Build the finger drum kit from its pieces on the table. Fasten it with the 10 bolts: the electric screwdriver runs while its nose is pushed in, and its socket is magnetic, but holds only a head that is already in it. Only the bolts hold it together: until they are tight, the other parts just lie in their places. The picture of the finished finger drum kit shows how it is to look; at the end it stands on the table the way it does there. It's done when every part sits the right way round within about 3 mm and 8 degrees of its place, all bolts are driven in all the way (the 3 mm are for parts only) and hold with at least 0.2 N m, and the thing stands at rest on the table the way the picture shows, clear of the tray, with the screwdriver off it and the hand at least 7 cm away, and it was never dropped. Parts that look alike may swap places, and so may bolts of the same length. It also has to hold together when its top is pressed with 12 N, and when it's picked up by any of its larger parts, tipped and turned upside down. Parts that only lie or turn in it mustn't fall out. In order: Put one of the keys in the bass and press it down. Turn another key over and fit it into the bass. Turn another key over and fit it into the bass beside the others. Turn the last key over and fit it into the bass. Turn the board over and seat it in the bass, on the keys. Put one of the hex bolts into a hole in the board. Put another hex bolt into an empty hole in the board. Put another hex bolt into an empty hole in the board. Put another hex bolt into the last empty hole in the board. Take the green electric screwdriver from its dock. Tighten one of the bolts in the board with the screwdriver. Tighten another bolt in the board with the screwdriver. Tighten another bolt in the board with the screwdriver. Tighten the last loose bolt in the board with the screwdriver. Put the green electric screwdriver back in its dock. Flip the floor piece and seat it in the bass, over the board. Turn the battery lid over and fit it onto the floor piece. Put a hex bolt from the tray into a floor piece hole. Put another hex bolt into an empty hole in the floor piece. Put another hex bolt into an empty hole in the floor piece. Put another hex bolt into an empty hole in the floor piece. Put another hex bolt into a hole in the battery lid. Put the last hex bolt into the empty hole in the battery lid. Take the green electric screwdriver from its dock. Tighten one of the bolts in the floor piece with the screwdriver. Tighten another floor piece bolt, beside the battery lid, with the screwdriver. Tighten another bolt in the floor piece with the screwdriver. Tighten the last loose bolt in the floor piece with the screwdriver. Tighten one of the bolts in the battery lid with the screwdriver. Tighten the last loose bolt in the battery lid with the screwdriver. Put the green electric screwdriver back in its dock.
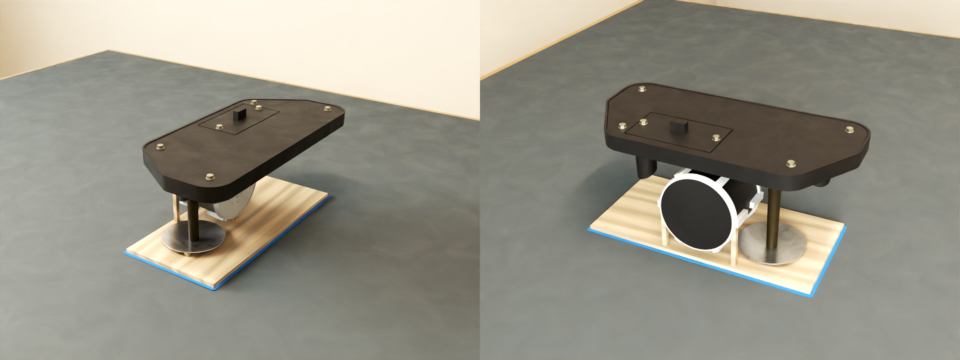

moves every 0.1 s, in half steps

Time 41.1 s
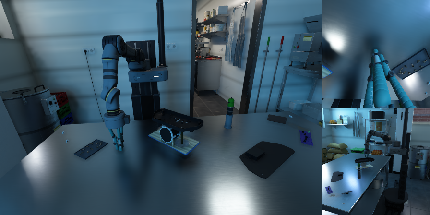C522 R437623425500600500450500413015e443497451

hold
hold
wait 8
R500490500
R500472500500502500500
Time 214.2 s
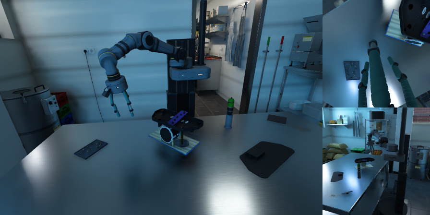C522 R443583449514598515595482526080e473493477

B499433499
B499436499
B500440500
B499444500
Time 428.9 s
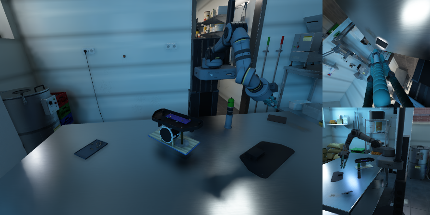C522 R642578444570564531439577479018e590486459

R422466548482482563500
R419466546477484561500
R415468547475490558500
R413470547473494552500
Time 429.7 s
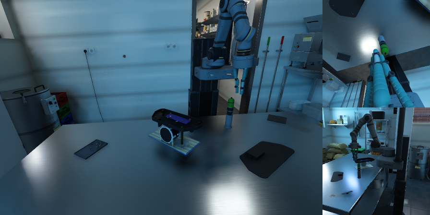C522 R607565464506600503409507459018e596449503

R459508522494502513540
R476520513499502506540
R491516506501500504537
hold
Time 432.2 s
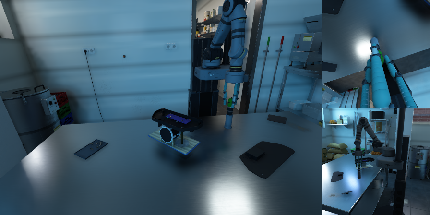C522 R601588471500600501409500459054e596457487

hold
hold
hold
R500500500500500500460
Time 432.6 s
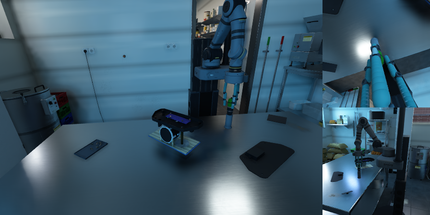C522 R601588471500600500409500459054e596457487

R500498500500500500460
R500498500500500500460
R500498500500500500460
R500498500500500500463
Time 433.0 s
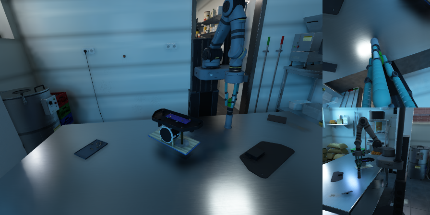C522 R601588471500600500409500459036e596457487

hold
hold
hold
hold
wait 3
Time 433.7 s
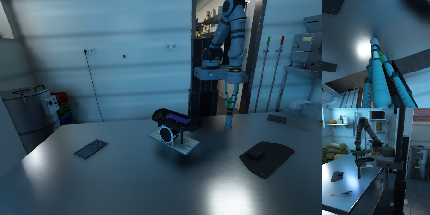C522 R601588471500600500409500459036e596457487

R500494500e494498511
R500482500
R500468502e481482536
R500452502
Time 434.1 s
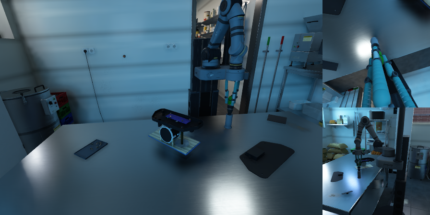C522 R601583471500600500409500459036e594455492

R500444502e472476554
R500440500
R500438500
R500438500
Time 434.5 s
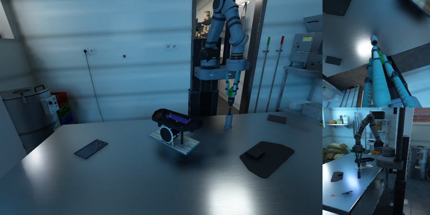C522 R601569471500600500409501459036e588450504

R489442494
R466448484e465494531
R442458473
R424470466
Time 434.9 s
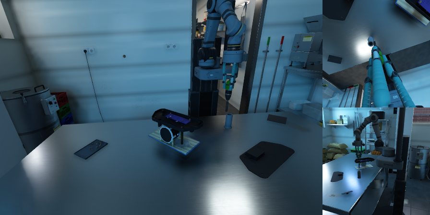C522 R592559467501600501409501459036e581448511

R417480461
R417484459
R415484460
R413484460
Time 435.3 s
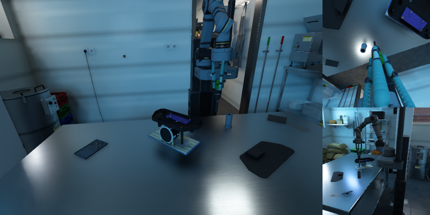C522 R574555458501600501409501459036e573450508

R413484460
R413484460
R412486458
R412486458
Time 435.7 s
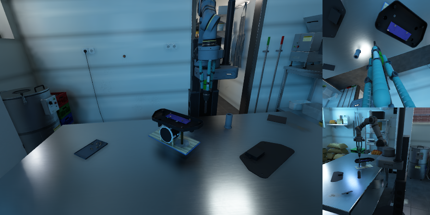C522 R554552449501600501409502459036e565453502

R415486461
R422488464
R430490467
R442494473
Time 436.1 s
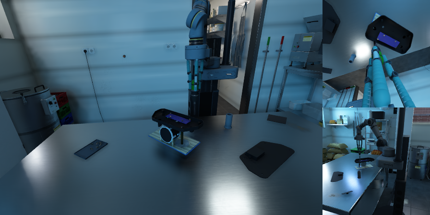C522 R538550441501600501409501459036e556458495

R455500480
R473508487
R487510494
hold
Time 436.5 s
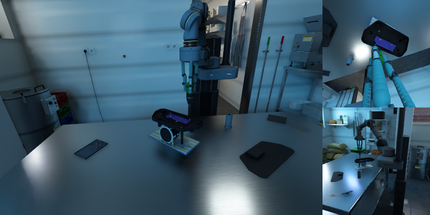C522 R532552439501600500409501459036e553462492

R500500500
hold
hold
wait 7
R503500504
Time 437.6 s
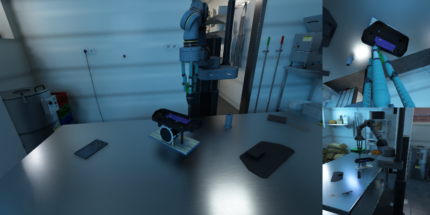C522 R532552439500600500409501459036e553462492

R503504506
R503506507502500500500
R503506507
R503506507502500500500
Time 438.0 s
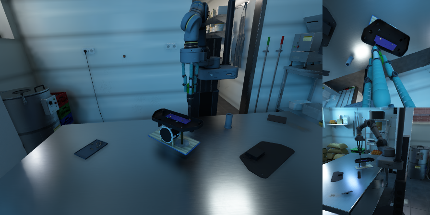C522 R533554440501600501409501459036e553461492

R503506507
R502506510502500500500
R502506510
R501506506
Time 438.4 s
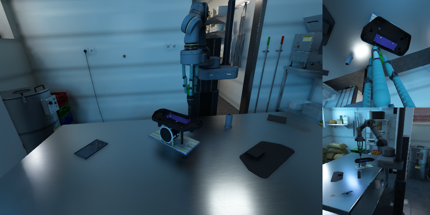C522 R534556442501600502409502459036e553461492

R500506502
R500506500
R500508500
R500498500
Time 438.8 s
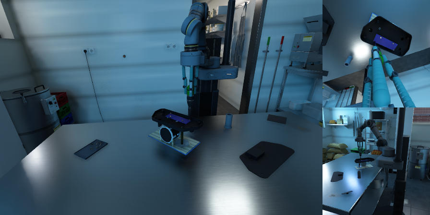C522 R534557442501600502409502459036e553461492

hold
hold
hold
hold
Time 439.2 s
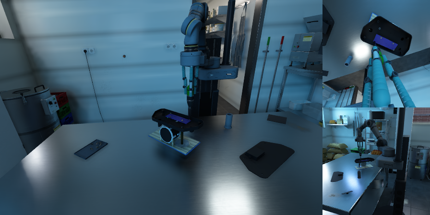C522 R534557442501600502409502459036e553462492

hold
hold
hold
hold
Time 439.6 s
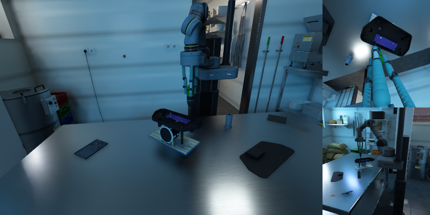C522 R534557442501600502409502459036e553461492

R500500500
R498500500
R498500500
R496500501
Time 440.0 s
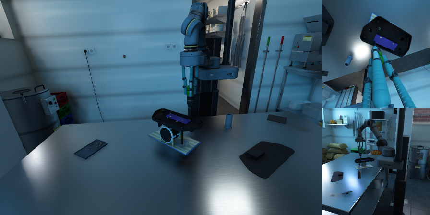C522 R533557442501600502409502459036e552462492

hold
hold
R498500498
hold
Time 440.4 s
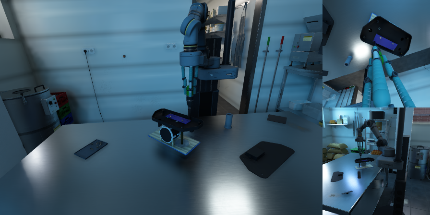C522 R533557442501600502409502459036e552462492

R498500498
hold
R498500500
hold
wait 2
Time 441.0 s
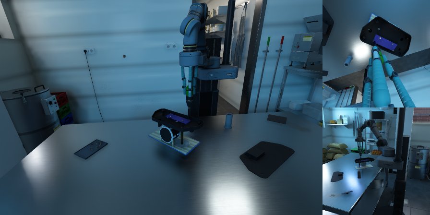C522 R533557442501600502409502459036e552462492

hold
Re509498492
hold
R504504499
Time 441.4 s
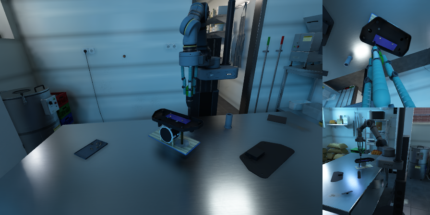C522 R533557442501600502409502459036e553462491

R504506499
R504506499
R504506499
R504508501
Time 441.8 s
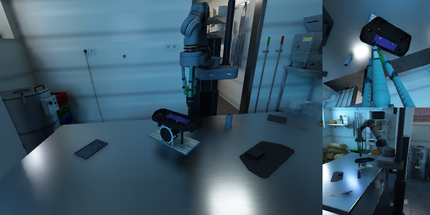C522 R533557442500600502409501460036e553462491

R502508502
R498506502
R494506501
R491508498
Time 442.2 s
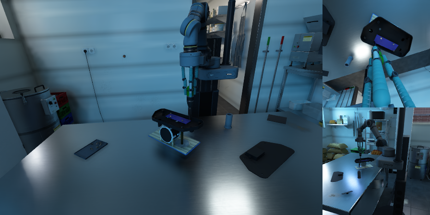C522 R533558442502600501409502459036e553461491

hold
R500508498
R503508495
hold
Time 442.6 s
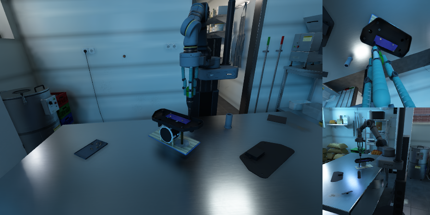C522 R533558442500600502409501460036e553462491

R505508505
hold
R500508502
R494508503
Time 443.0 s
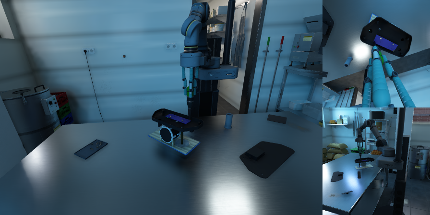C522 R533558442501600502409501459036e554461491

hold
R498508500
hold
hold
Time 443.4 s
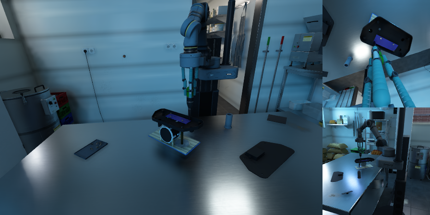C522 R533559442501600502409502459036e553462491

hold
hold
hold
Re508500490
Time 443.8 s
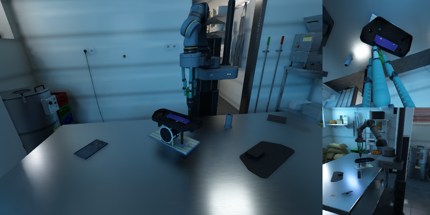C522 R533559442501600502409502459036e553462491

hold
R500506500
R500508500
hold
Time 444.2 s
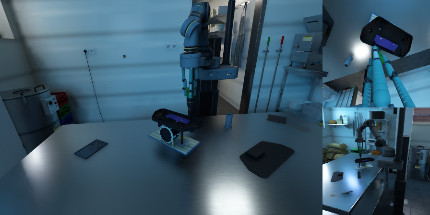C522 R533559442501600502409502459036e554462490

hold
R498508500
hold
hold
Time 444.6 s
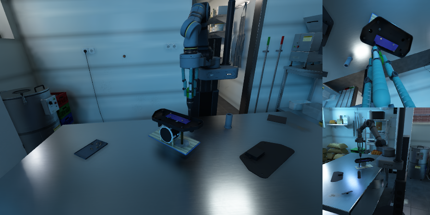C522 R533559442501600502409502459036e554462490

R498508500
hold
hold
R498508500
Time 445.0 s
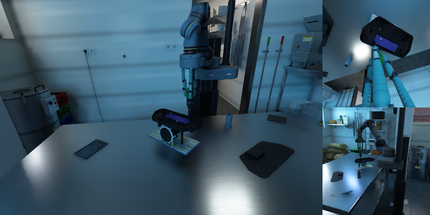C522 R533560442501600502409502459036e554462490

hold
hold
R498508502
hold
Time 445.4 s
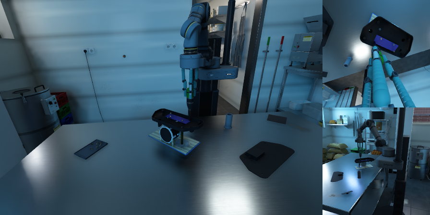C522 R533560442501600502409502459036e554462490

R498508500
hold
hold
hold
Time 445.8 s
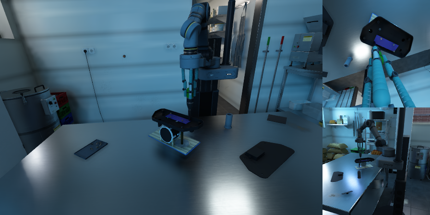C522 R533560442501600502409502459036e554462489

hold
hold
hold
hold
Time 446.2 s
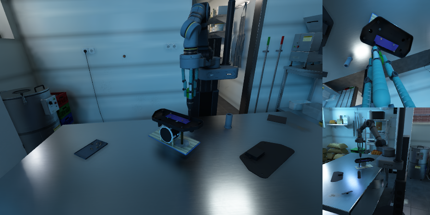C522 R533560442501600502409502459036e554462489

hold
Re506500491
R498504500
R500496500
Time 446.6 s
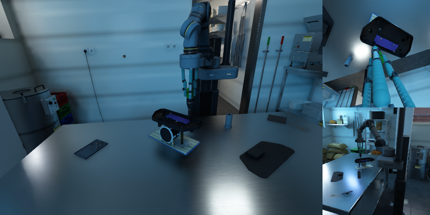C522 R533559442501600502409502459036e555461489

R498494500
hold
R498506502
R498514502
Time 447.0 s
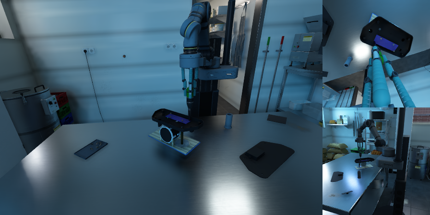C522 R533560442501600502409502459036e555461489

R498514502
R498512500
hold
hold
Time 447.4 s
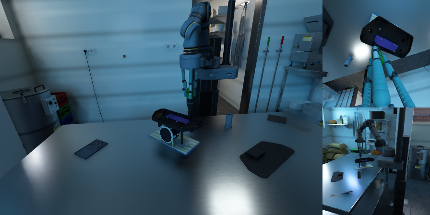C522 R533560442501600502409502459036e555462489

hold
hold
hold
hold
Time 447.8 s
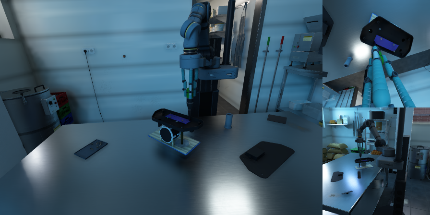C522 R533560442501600502409502459036e555462489

hold
R498498500
R498482500
R493470503
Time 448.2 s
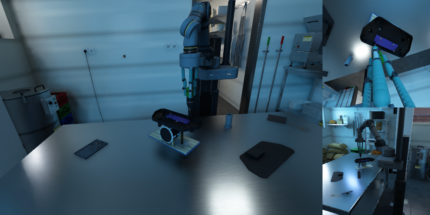C522 R533558442502600502409502459036e555461489

R485458509
R469462518
R445478529
R430490536
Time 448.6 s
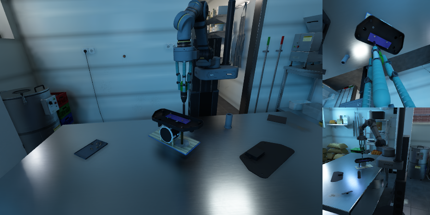C522 R524552447501600502409502459036e552460493

R426496537
R433500533
R445504529
R461510520
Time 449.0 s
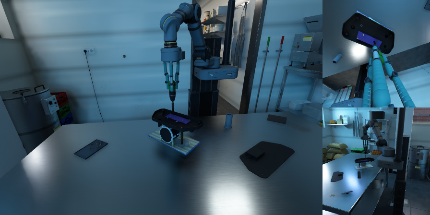C522 R510552454501600502409502460036e544461497

R476516511
R489514506
R498506502
hold
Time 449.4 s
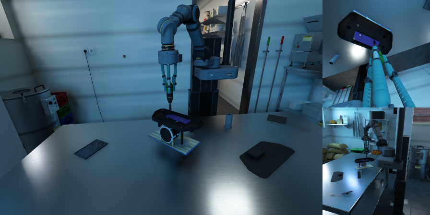C522 R508555455501600502409502459036e541462497

hold
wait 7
R500500500
R500504500
R500506500
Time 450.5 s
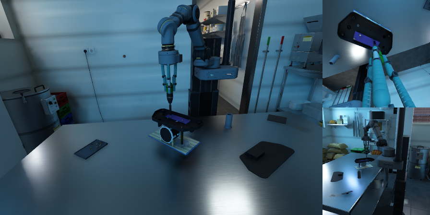C522 R508555454501600502409502459036e541462497

R500506500
R500506502
R500506502
R500506500
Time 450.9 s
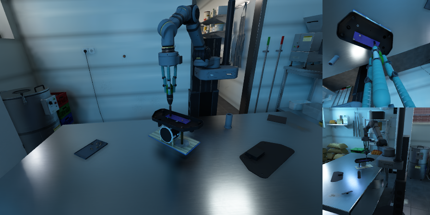C522 R508557454501600502409502459036e541462497

R500498500
hold
hold
hold
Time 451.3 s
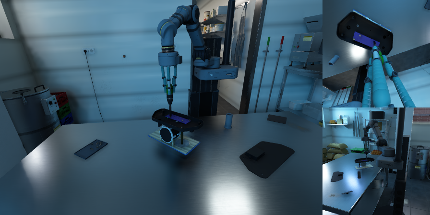C522 R508557454501600502409502459036e541463497

hold
hold
hold
R500502502
